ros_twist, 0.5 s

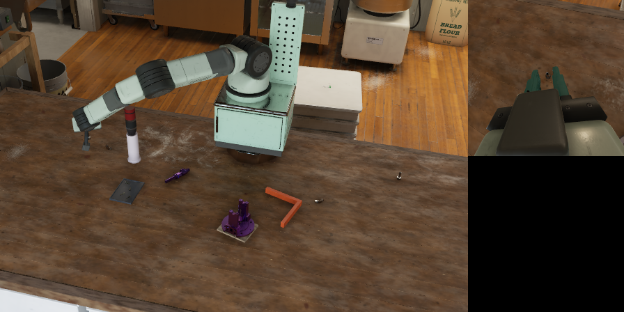R 119 -609 66, -66 -39 -64, -51 86 1, 28. Camera 1693 292 1228, -79 -17 -59, -23 97 3

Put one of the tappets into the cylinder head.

twist: {linear: {x: -0.002, y: -0.008, z: -0.044}, angular: {x: 0.00, y: 0.01, z: -0.02}}
gripper: {position: 0.020}
